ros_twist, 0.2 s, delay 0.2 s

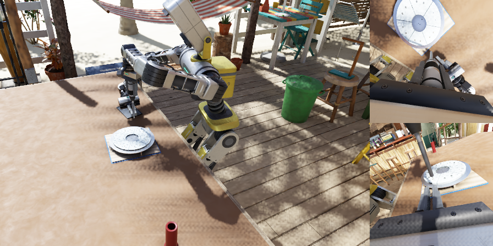R 378 -58 75, -13 97 -23, 99 11 -9, 7. L 383 -11 225, 0 0 -100, 62 -78 0, 33. Base. Camera 498 1232 873, -25 -79 -55, -96 28 4

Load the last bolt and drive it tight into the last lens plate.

right_twist: {linear: {x: -0.039, y: -0.085, z: -0.024}, angular: {x: -1.21, y: 0.72, z: -0.53}}
right_gripper: {position: 0.009}
left_twist: {linear: {x: 0.128, y: 0.123, z: -0.023}, angular: {x: 0.00, y: 0.00, z: 0.00}}
left_gripper: {position: 0.023}
cmd_vel: {linear: {x: 0.000, y: 0.000}, angular: {z: 0.00}}
